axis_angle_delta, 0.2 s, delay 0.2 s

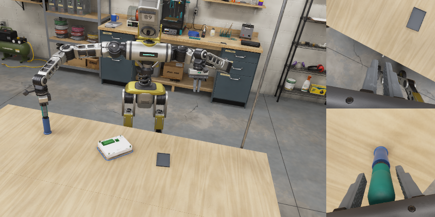R 345 -616 154, 0 0 -100, -91 -41 0, 54. L 380 280 369, 21 0 -98, 0 -100 0, 11. Base. Camera 1791 -87 1036, -86 11 -49, 8 99 9

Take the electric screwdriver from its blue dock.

right position: 0.0 0.0 -0.9; rotation: -0.76 -0.23 0.60 0.2
base: 0.0 0.0 0.0
